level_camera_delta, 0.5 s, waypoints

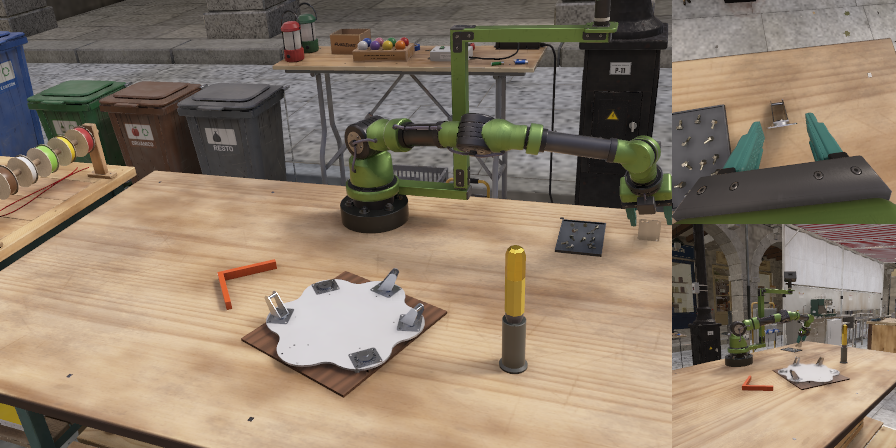R 604 722 1317, 35 85 39, 90 -18 -40, 59. Camera 783, -5 45 89, 100 10 0

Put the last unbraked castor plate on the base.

R498520499
